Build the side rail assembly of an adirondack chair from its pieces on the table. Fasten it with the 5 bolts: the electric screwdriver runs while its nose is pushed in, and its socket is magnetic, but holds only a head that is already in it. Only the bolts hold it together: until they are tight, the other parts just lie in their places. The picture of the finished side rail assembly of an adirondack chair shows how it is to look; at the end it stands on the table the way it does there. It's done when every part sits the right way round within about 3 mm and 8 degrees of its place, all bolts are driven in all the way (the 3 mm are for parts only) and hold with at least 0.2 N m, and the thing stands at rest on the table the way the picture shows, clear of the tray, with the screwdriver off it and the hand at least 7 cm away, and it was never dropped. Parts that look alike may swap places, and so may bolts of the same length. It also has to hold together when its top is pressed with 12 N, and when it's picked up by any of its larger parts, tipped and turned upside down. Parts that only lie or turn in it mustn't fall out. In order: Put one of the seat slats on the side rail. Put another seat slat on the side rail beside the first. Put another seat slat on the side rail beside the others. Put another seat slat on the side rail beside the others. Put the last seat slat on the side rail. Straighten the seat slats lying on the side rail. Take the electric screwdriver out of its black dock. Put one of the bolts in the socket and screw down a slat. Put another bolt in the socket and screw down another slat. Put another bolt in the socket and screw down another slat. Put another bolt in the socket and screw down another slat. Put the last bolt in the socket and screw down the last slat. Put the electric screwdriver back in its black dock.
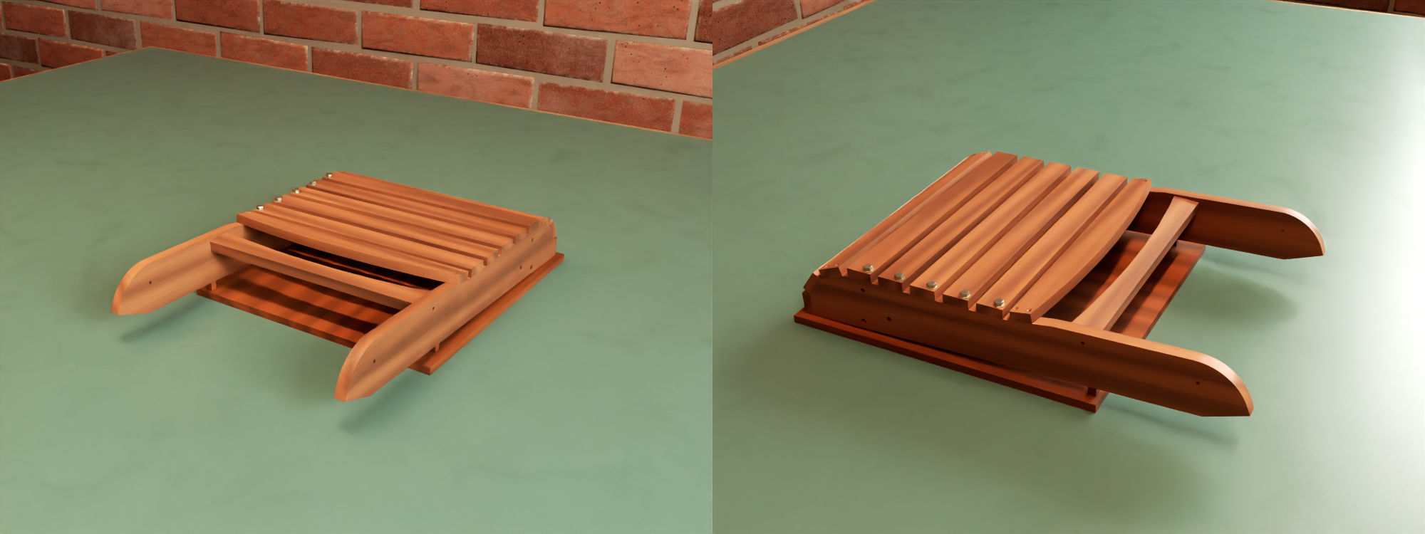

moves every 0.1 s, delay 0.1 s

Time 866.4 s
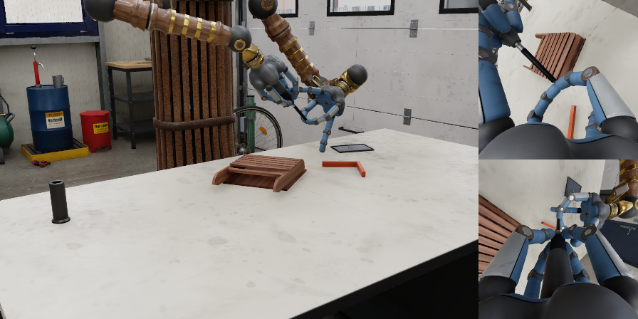C515 R541560676559571538580455460023t500477679i523499679m501520678r480500679e399482641 L560585689428553455446499584000t500507661i639500663m500493662r363500665e593571821

R501500502
R502500502 L499499501
R502500502 Lm501503498
R501500502m499457466r544500465
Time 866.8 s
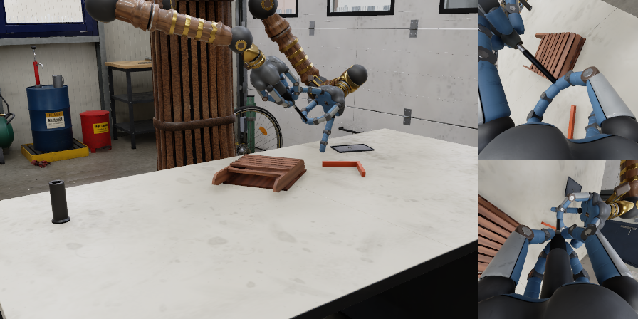C515 R542561677559572538580455460023t500477679i523499679m500520678r480500679e400482641 L560585689428553455446499584000t500507662i639500663m500493662r363500665e593571821

hold
R500500501
hold
hold
hold
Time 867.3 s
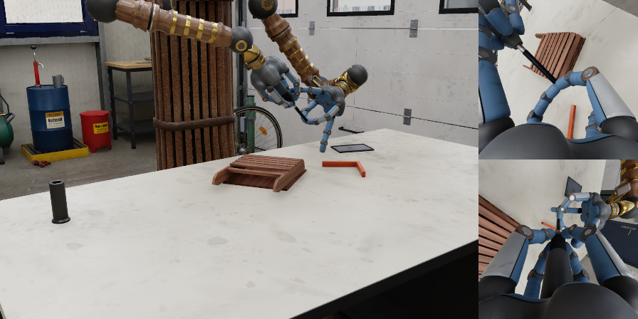C515 R542561677559572538580455460023t500477679i523499679m500520678r480500679e400483641 L560585689428553455446499584000t500507662i639500663m500493662r363500665e593571821

hold
hold
hold
hold
hold
hold
hold
hold
hold
hold
hold
hold
hold
hold
hold
hold
hold
hold
hold
hold
Lm501503498
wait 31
Lt500498498m500504498
L498499501m500503498r495500496
R501499502 Lt500499499m500501499r498500499
Rm500457466 Lt500501500m500499500r501500500
L498499500r502500502
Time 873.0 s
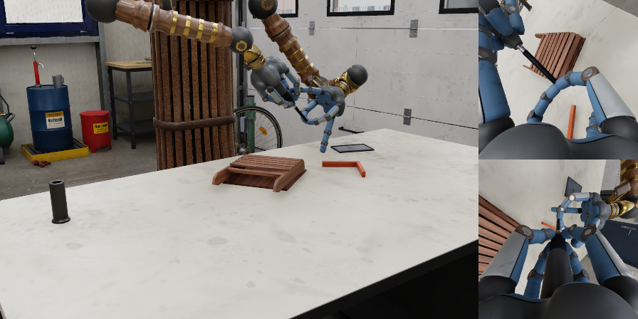C515 R542561677559572538580455460023t500477679i523499679m500520678r480500679e400483641 L560585689428553455446499584000t500507662i639500663m500493662r361500663e593571821

Lt500502500m500498500r502500502
Lt500503500m500497500r503500503
Lt500505500m500495500r501500500
Lt500505501r499500499
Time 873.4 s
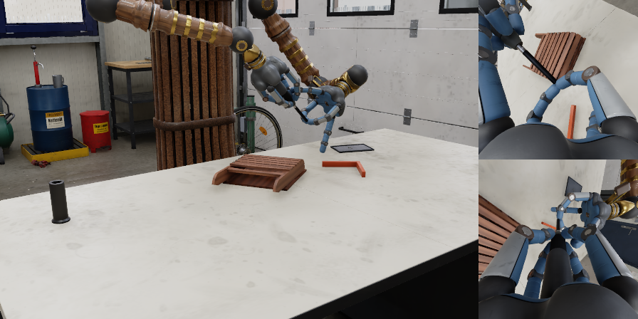C515 R542561677559572538580455460023t500477679i523499679m500520678r480500679e401482641 L560585689428553455446499584000t500508661i639500663m500491661r363500666e593571821

Lm500497501r498500499
Lt500501500m501498501r502500502
Lt500499500r499500500
hold
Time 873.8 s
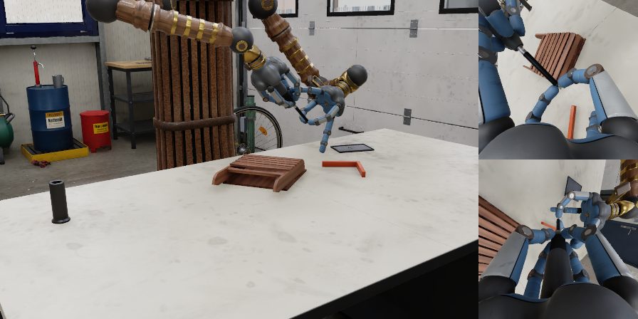C515 R542561677559571538580455460023t500477679i523499679m501520678r480500679e401483641 L560585689428553455446499584007t500513662i639500663m499487662r363500665e593571821

hold
R497496500 L500500502m500501500
R495493498 L502502503
R492490496 L504505505t500501500i503500498r496500497
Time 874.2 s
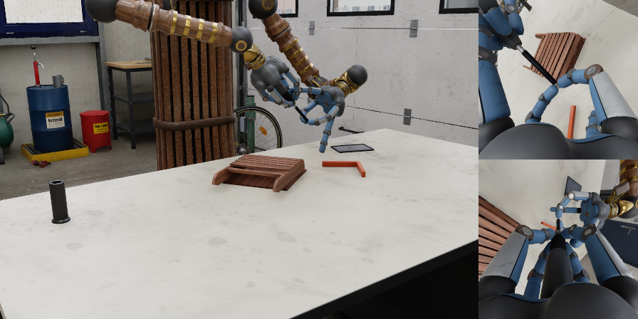C515 R542560676559571538580455460023t500477679i523499679m501520678r480500679e400482641 L560585689428553455446499584006t500512662i639500663m500487662r363500666e593571821

R490488495 L506508506t500501501i505500496m500500501r493500495
R487489494 L508502508500501498500i505500496
R484492495499500502500e489492503 L509493509499502496500i504500497r495500495
R476499496494499507500 L515489517499504491500r496500496e515487508
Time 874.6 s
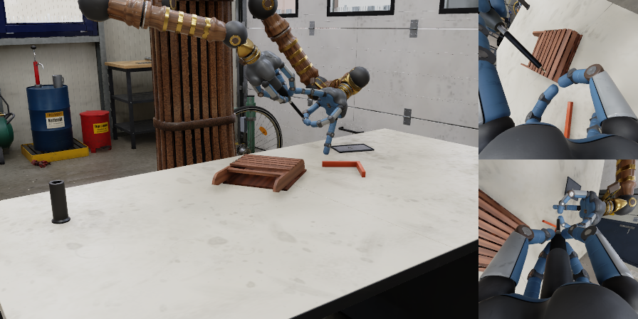C515 R538557674559571537580455460023t500477679i523499679m501520678r480500679e395481642 L563587692428554455447499585007t500513663i643500660m500487663r358500661e592572823

R467507498489498514500e507450501 L523492527498506487500i501500499r496500496
R463511499486498519500t500531480 L529494534498509484500e524484519
R464509498484497521500 L531493538498511481500i502500498
R466511497483497522500 L532496538498513480500i503500497
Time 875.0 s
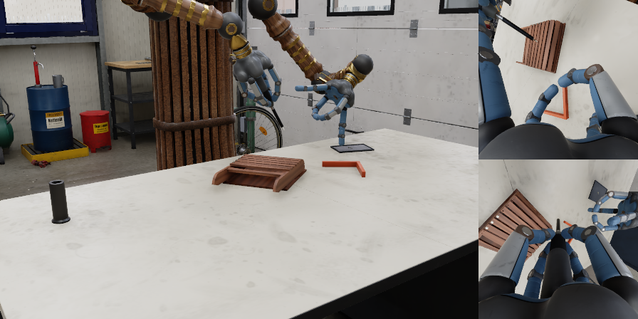C515 R522560672540588526589468468023t500477679i523499679m501520678r480500679e396462643 L575584704437567460458514590007t500513663i643500660m500487663r358500661e599566830

R466513496483497523500e539470501 L532499536499515479500
R468514496485497522500e535488498 L532499534501516478500
R469517497487498519500e530504495 L530498532502517478500
R477517499491499513500 L530500532502519479500
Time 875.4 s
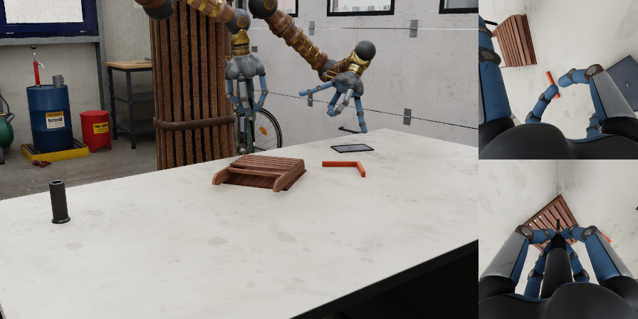C515 R506568670509599505597493477023t500477679i523499679m501520678r480500679e410447644 L590584719454584470485526595007t500513663i643500660m500487663r358500661e608554839

R488514500496499506500 L531503532503519479500i504500496e523467513
R495509501 L530509531505519480500
R498502501499500501500 L528517530506519482500
L523526525506518484500
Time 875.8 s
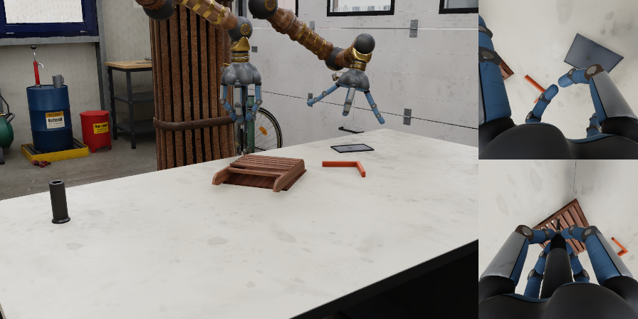C515 R502574670500600500598500478023t500477679i523499679m501520678r480500679e415450642 L605588733476596484522521595007t500513663i643500660m500487663r358500661e617541846

L517534518506517485500
L511538512506515487500
L505539507506512489500
Rm500457465 L501534504505508492500
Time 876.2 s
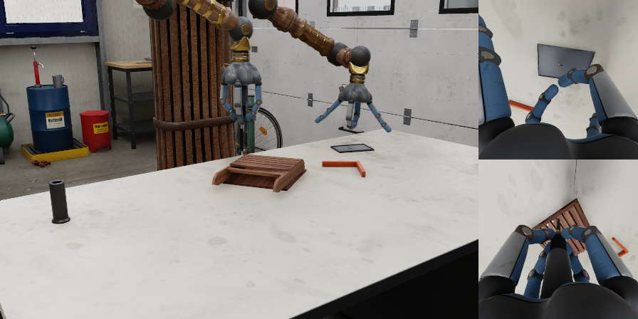C515 R502573670500600499598500478023t500477679i523499679m501520678r480500679e416450642 L614604741494600496548506587007t500513663i643500660m500487663r358500661e620536848

L499525502503505495500
L499514502
L498504501
hold
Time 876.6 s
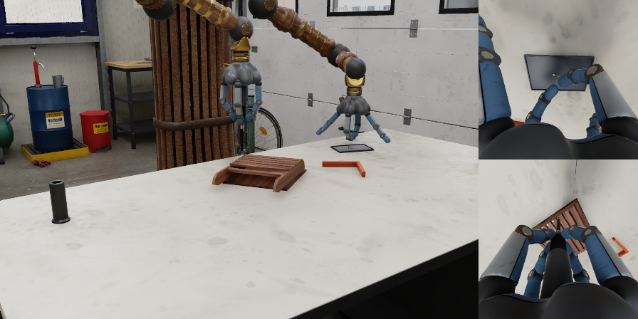C515 R502574670500600499598500478023t500477679i523499679m501520678r480500679e416450642 L614614742500600500554500584007t500513663i643500660m500487663r358500661e620537846

hold
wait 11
Rr544499465
hold
hold
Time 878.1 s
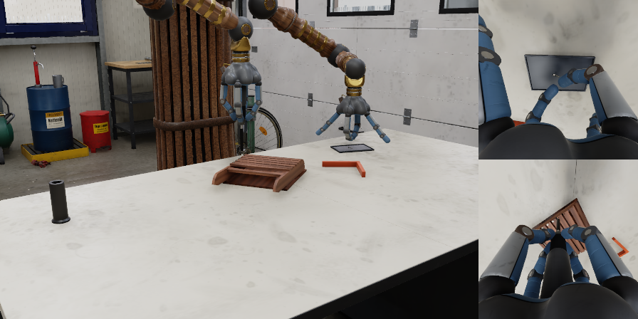C515 R502574670500600499598500478023t500477679i523499679m501520678r480500679e416450642 L614613742500600500554500584007t500513663i643500660m500487663r358500661e620537846

hold
hold
hold
hold
hold
hold
hold
hold
hold
Ri455500465m499457465
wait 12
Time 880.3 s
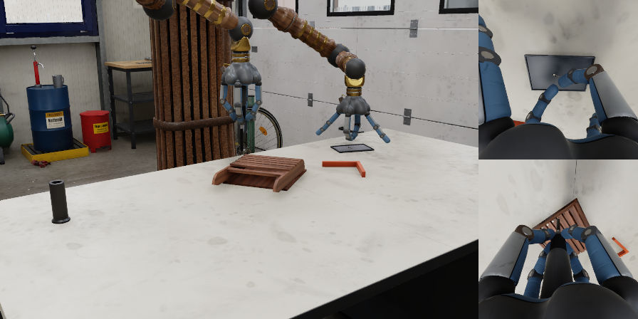C515 R502574670500600499598500478023t500477679i523499679m500520678r480500679e416450642 L614613742500600500554500584007t500513663i643500660m500487663r358500661e620537846

hold
hold
hold
hold
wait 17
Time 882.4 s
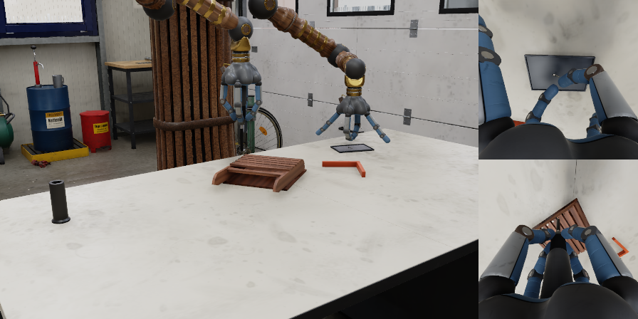C515 R502574670500600499598500478023t500477679i523499679m500520678r480500679e416450642 L614613742500600500554500584007t500513663i643500660m500487663r358500661e620537846

hold
hold
hold
hold
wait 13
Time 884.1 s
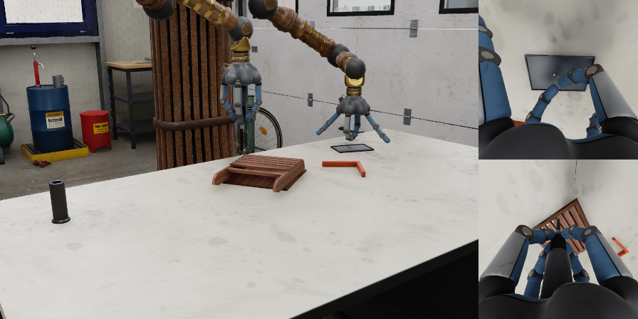C515 R502574670500600499598500478023t500477679i523499679m500520678r480500679e416450642 L614613742500600500554500584007t500513663i643500660m500487663r358500661e620537846

hold
Rt499531480
Rt499531480
Rt499531480
Rt499531480
Rt499531480
Rt499531480
Rt499531480m500457466
Rt499531480 L499502500500496500500
R498501500t499531480 L498507499500490500500e496507497
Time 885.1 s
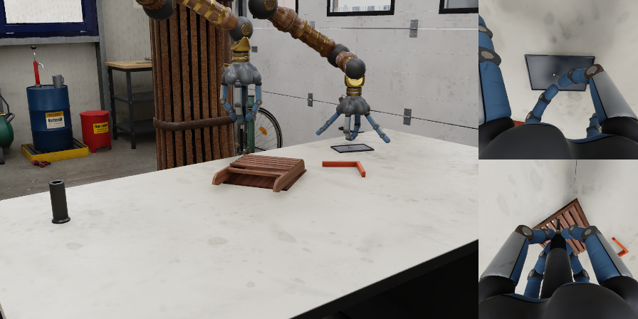C515 R502574670500600499598500478023t500477679i523499679m500520678r480500679e416450642 L614614742500600500553500585007t500513663i643500660m500487663r358500661e620537846

R498502500t499531480m500457465 L498513498499485500500
R499502501t499531480 L497518498499483500500
R499501502t499531480 L497517499500486500500
R499501501t499531480 L500513499
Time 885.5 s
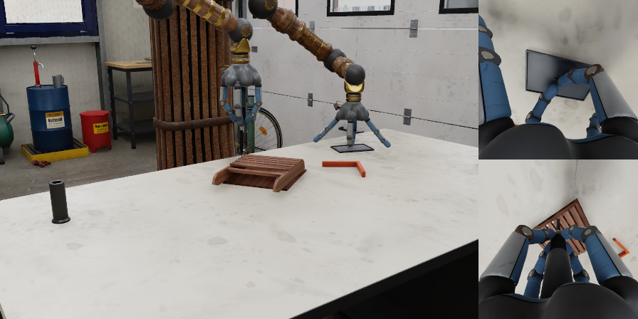C515 R502575670500600499598500478023t500477679i523499679m501520678r480500679e417451642 L613620741499600499533501594007t500513663i643500660m500487663r358500661e616543846

R500501500t499531480 L501507499500499499500
Rt499531480 Lt500501500m500499500
Rt499531480 L499502500t500496501i503500497m500504501r496500496
R500499501t499531480
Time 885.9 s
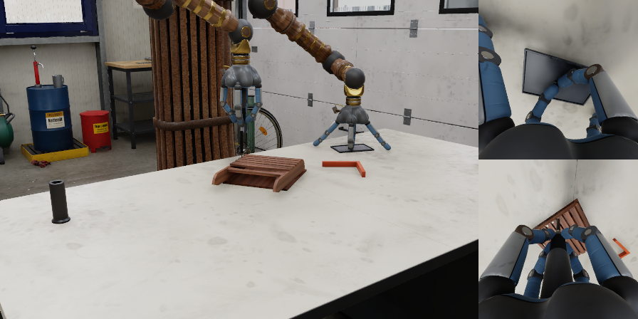C515 R502575670500600499598500478022t500477679i523499679m501520678r480500679e417452641 L614623741500600499530501595005t500513662i643500660m500488662r358500661e614545845

R500499502t499531480
R499499502t499531480 Lt500499501i503500497
R498499502t499531480 Lt500498499i502500498m500503498r497500497
R498499501t499531480 Li501500499m500504498r498500498
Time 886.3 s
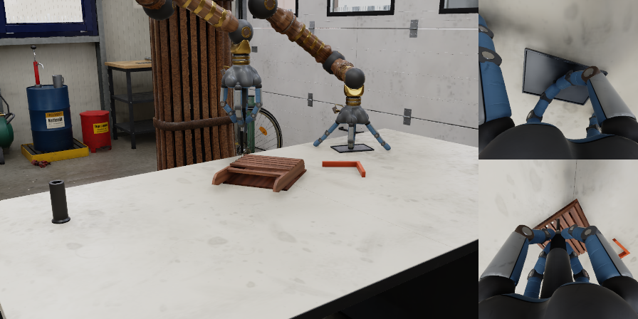C515 R502576670500600499598500478023t500477679i523499679m501520678r480500679e417452641 L614623740500600499530501595000t500508662i642500661m500492662r359500662e614545845

R498499499t499531480 Li501500499r498500498
Rt499531480 Lt500498499i501500499m500505497r498500498
R499499499t499531480 Lt500497498i501500499m500505496r498500498
R500499500t499531480 Li501500499m500506496r498500498
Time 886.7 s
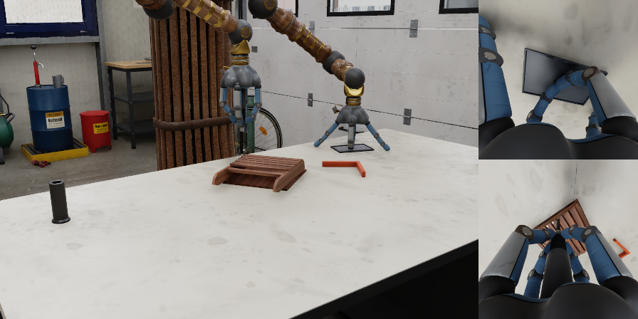C515 R501576670500600499598500478023t500477679i523499679m501520678r480500679e417452641 L614623740500600499530501595000t500508662i640500663m500492662r362500664e614545845

R500500501t499531480 L499499501t500496497i501500499m500507495r498500498
R500502501t499531480 L499495501i501500499m500508495
R499502501t499531480 L499490501t500495496m500508494r497500498
Rt499531480 L499488500t500496497i502500498m500506495
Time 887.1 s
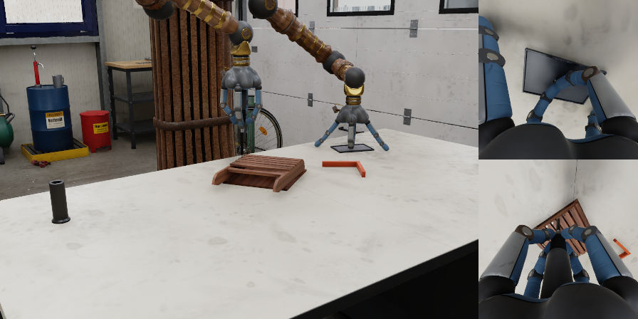C515 R502577670500600499598500478023t500477679i523499679m501520678r480500679e417453641 L614622741500600499530501595000t500508662i637500665m500493662r365500667e614545845

Rt499531480 L499487500t500498499m500503498
Rt499531480 L499487501i504500496r496500497
Rt499531480 L499490501i506500495
Rt499531480 L500495500r497500497
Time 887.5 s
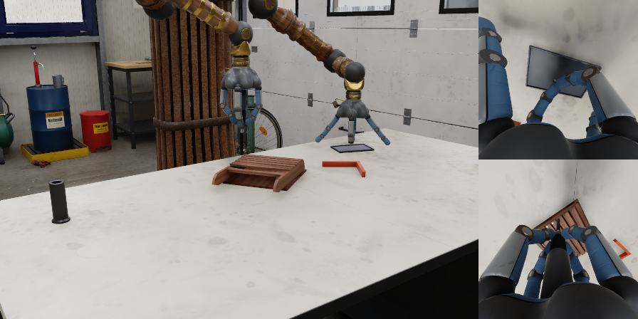C515 R502577670500600499598500478023t500477679i523499679m501520678r480500679e417453641 L614617740500600499530501595000t500508662i635500667m500493662r362500664e615543845

Rt499531480
Rt499531480 Lr499500499
Rt499531480 Li505500496r502500501
Rt499531480
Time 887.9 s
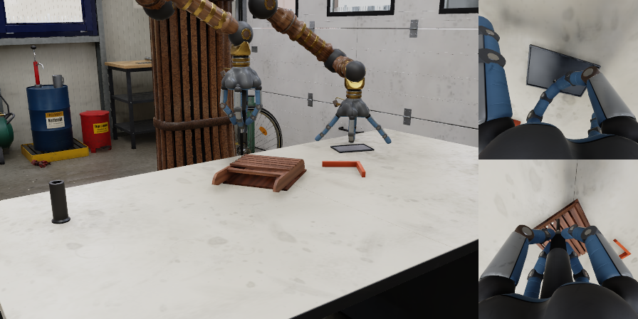C515 R502577670500600499598500478023t500477679i523499679m501520678r480500679e417453641 L614616740500600499530501595000t500507662i637500665m500493662r359500662e616543845

Rt499531480
Rt499531480
Rt499531480
Rt499531480
Rt499531480
Rt499531480
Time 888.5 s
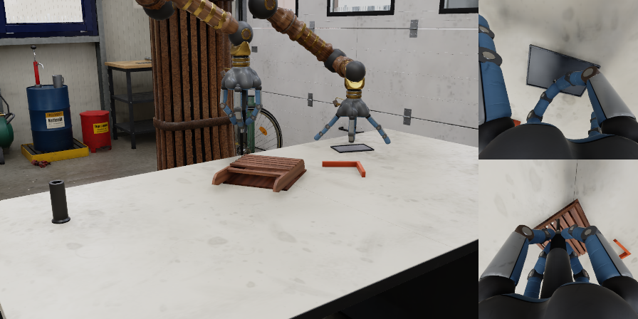C515 R502577670500600499598500478023t500477679i523499679m501520678r480500679e417453641 L614616740500600499530501595000t500507662i641500662m500493662r362500663e616543845

Rt499531480
Rt499531480
Rt499531480
Rt499531480 Lt500498499
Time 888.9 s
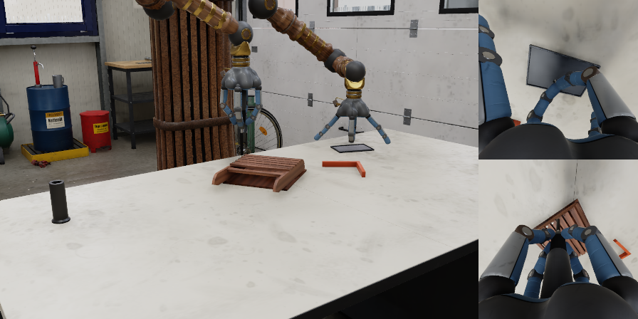C515 R502577670500600499598500478023t500477679i523499679m501520678r480500679e417453641 L614616740500600499530501595000t500507662i641500662m500493662r362500663e616543845

Rt499531480
Rt499531480
Rt499531480 Lm500503498
Rt499531480
Rt499531480
Rt499531480
Rt499531480
Rt499531480
Rt499531480
Rt499531480
Rt499531480
Rt499531480
Rt499531480
Rt499531480
Rt499531480
Rt499531480
Rt499531480
Rt499531480
Rt499531480
Rt499531480
Rt499531480
Rt499531480
Rt499531480
Rt499531480
Rt499531480
Rt499531480
Rt499531480r544500465
Rt499531480
Rt499531480
Rt499531480
Rt499531480
Rt499531480
Rt499531480
Rt499531480
Rt499531480
Rt499531480
Rt499531480
Rt499531480
Rt499531480
Rt499531480
Rt499531480
Rt499531480
Rt499531480
Rt499531480
Rt499531480r544499465
Rt499531480
Rt499531480
Rt499531480
Rt499531480
Rt499531480
Rt499531480
Rt499531480
Rt499531480
Rt499531480
Rt499531480
Rt499531480
Rt499531480
Rt499531480
Rt499531480
Rt499531480
Rt499531480
Rt499531480
Rt499531480
Rt499531480
Rt499531480
Rt499531480
Rt499531480
Rt499531480
Rt499531480
Rt499531480
Rt499531480
Rt499531480
Rt499531480
Rt499531480m499457465
Rt499531480
Rt499531480
Rt499531480
Rt499531480
Rt499531480
Rt499531480
Rt499531480 Lt500498498
Rt499531480
Rt499531480
Rt499531480
Rt499531480
Rt499531480
Rt499531480 L499496500500499501500
R499501501t499531480 L499489500499498502500
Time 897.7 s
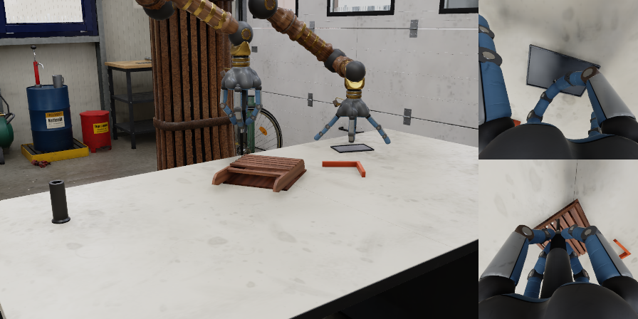C515 R502577670500600499598500478023t500477679i523499679m500520678r480500679e417453641 L614616740500600499530501595000t500507662i641500662m500493662r362500663e616543845

R499503501t499531480 L497480498497496504500
R498504501t499531480 L491472493495493507500
R498505501t499531480 L485470486494491510500
R498506500t499531480m500457465 L479474479494489513500
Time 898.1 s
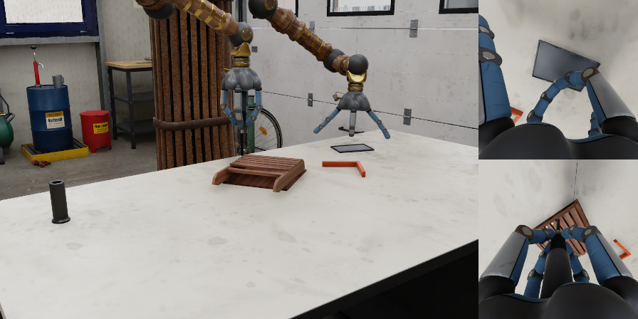C515 R502578670500600499598500478022t500477679i522499679m500520678r480500679e417454641 L613609739495600496525505597000t500507662i641500662m500493662r362500663e615543846

R498507500t499531480 L475481475494487515500
R498507500t499531480 L473486472494487516500e490520485
R498508500t500532478i456501466m500458467r544500465 L471488471494487517500
R498509499 L469489471495486518500
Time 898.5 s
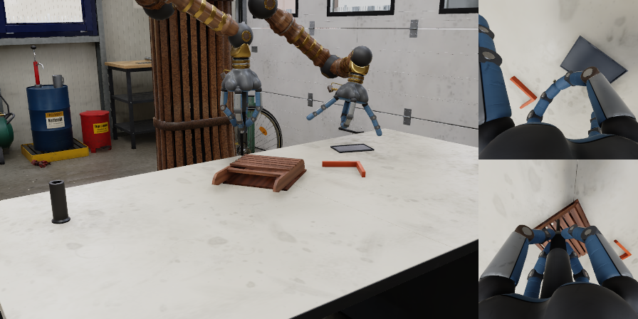C515 R502579670500600499598500478022t500477679i522499679m500520678r480500679e418455641 L601598728474595484502518598000t500507661i641500662m500493662r362500663e611550842

L467491471495486519500
R497510500 L468491471495487519500
R497511500 L470491472496488519500e480522485
R498512500 L470491472497489520500
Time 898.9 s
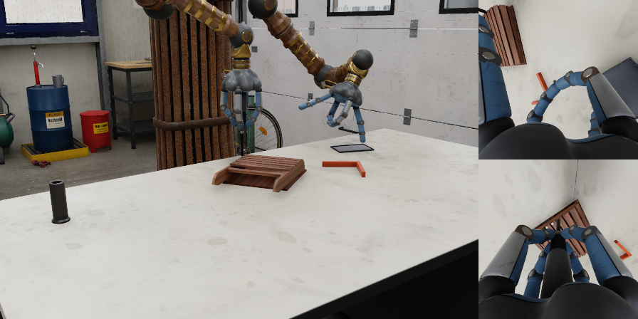C515 R502579670500600499598500478022t500478679i523499679m501520678r480500679e418455641 L586594715453583470476520595000t500507661i641500662m500493662r362500663e602561835

R499513500t500520488i471500482m500472482r529500481 L470490472498489520500
R499514500t500504499i494500498m500495498r505500498 L471490472498490519500
R498515500t500501500i499500500m500499500r501500500 L470492473499492517500e481516484
Rm500499500 L471493473499493516500
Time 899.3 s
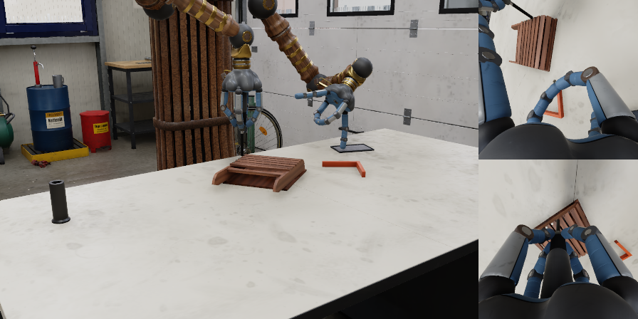C515 R502579670499600499598500479024t500477679i523499679m501520678r480500679e418455640 L572589703436566460456511589000t500507661i641500662m500493662r362500663e593570828

R497516501t500502499 L473494474499495513500
R497517501 L480495479500496509500
R497518500 L487496486500498505500
Rt500504498i497501499 L494498494499499502500
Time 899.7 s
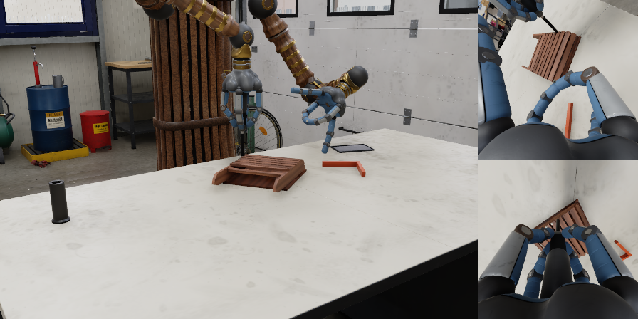C515 R502579670499600499598500479026t500475680i524499680m500521679r478500680e418455640 L561586692428552455447501585000t500507661i641500662m500493662r362500663e586575821

R496519500i496501499m500497499r504501499 L499499499
Rt500505497i496501498r504501498
Rt500511495i484501492m500486493r516500492
R497518500t500522487i468501480m500470481r532500479
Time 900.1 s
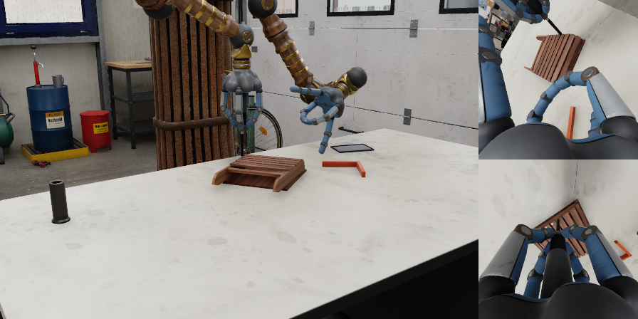C515 R502579670500600499598500479026t500475679i524499680m501521679r478500680e418456640 L559585691427551454446500584000t500507661i641500662m500493662r362500663e585576820

Rt500532479i455501466m499458467r545500465
Rt500532478i455501465m499457466r545500464
hold
hold
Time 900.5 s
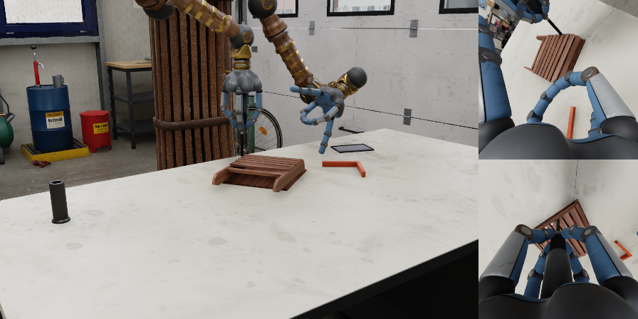C515 R502580670500600499598500479023t500477679i523499679m500519678r480500679e418456640 L559586691427551454446500584000t500507661i641500662m500493662r362500663e585576820

hold
hold
hold
hold
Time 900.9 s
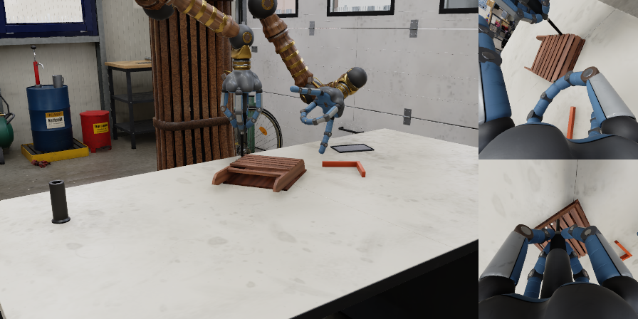C515 R502580670500600499598500479023t500477678i523499679m500519678r480500679e418456640 L559585691427551454446500584000t500507661i641500662m500493662r362500663e585576820

hold
hold
hold
hold
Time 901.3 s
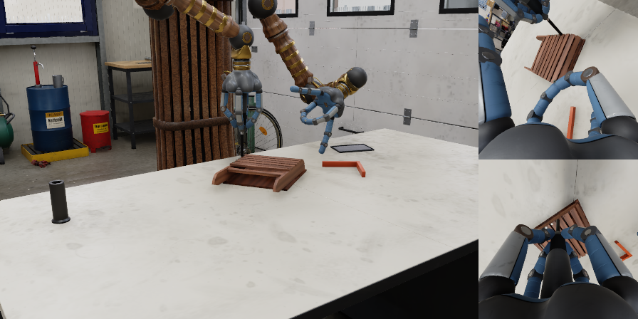C515 R502580670500600499598500479023t500477678i523499679m500519678r480500679e418456640 L559585691427551454446500584000t500507661i641500662m500493662r362500663e585576820

hold
hold
hold
hold
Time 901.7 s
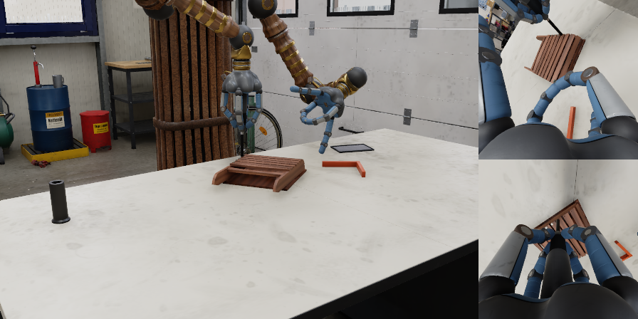C515 R502580670500600499598500479023t500477678i523499679m500519678r480500679e418456640 L559585691427551454446500584000t500507661i641500662m500493662r362500663e585576820

hold
hold
hold
hold
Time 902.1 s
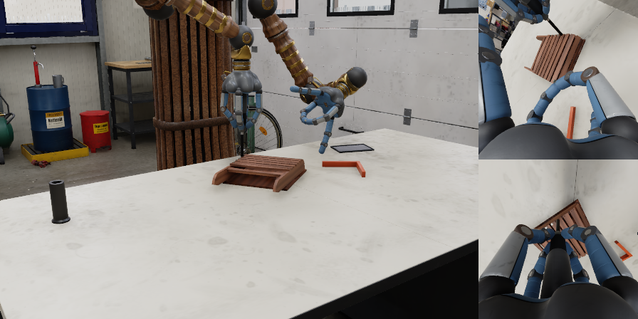C515 R502580670500600499598500479023t500477678i523499679m500519678r480500679e418456640 L559585691427551454446500584000t500507661i641500662m500493662r362500663e585576820

hold
hold
hold
hold
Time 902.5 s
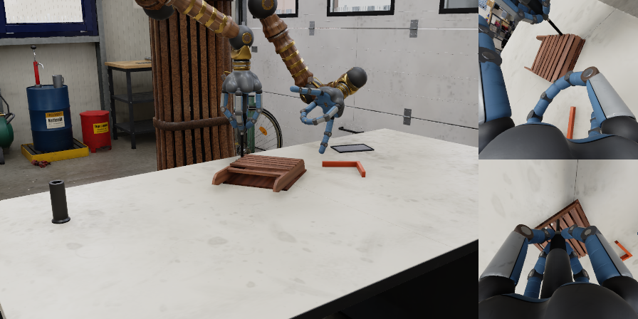C515 R502580670500600499598500478023t500477678i523499679m500519678r480500679e418456640 L559585691427551454446500584000t500507661i641500662m500493662r362500663e585576820

hold
hold
hold
hold
